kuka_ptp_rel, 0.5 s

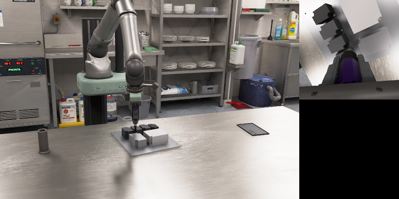R joints -16 44 -12 102 19 49 97, 513 81 138, -21 8 -98, 95 -24 -22, 31. Torso joints 584. Base. Camera 1755 -285 595, -90 31 -29, 32 95 2

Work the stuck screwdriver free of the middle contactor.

PTP_REL {A1 0.50, A2 1.31, A3 0.07, A4 -2.31, A5 -0.01, A6 2.74, A7 0.19}
GRIP(1.1)
